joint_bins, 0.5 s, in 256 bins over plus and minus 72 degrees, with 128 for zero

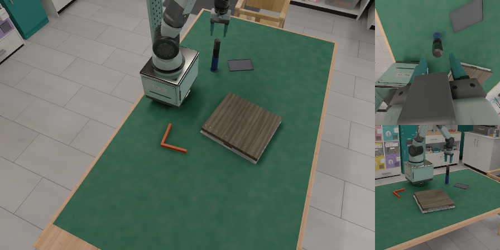R joints -24 19 48 131 -24 39 -17, 142 277 260, 0 -1 -100, 96 27 0, 58. Camera 463 -848 1108, -23 51 -83, 91 41 0

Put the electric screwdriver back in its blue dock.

128 128 128 128 128 128 128 157
